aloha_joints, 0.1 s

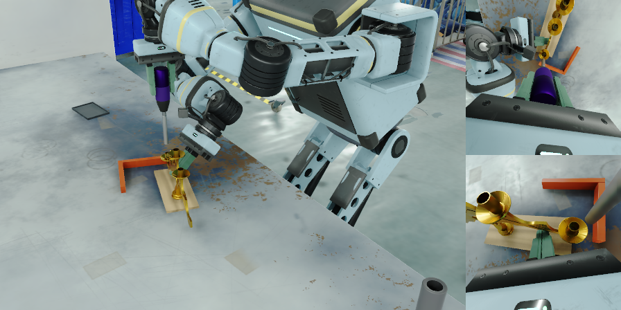R joints 83 14 -83 108 9 -93 83, 518 6 781, 72 3 -69, 3 -100 -1, 0. L joints 119 -2 -70 73 83 -110 -26, 512 -54 989, 0 2 -100, 98 -17 -1, 36. Torso joints 365. Base. Camera 1000 1012 1442, -48 -73 -48, -84 54 1
[2.086, -0.030, -1.229, 1.281, 1.450, -1.923, -0.453, 0.33, 1.457, 0.248, -1.451, 1.883, 0.156, -1.624, 1.451, 0.00, 0.365, 0.000, 0.000, 0.000]

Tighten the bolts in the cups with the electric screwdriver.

[2.188, 0.056, -1.314, 1.295, 1.579, -1.875, -0.485, 0.00, 1.455, 0.249, -1.450, 1.870, 0.172, -1.618, 1.445, 0.05, 0.362, 0.000, 0.000, 0.000]
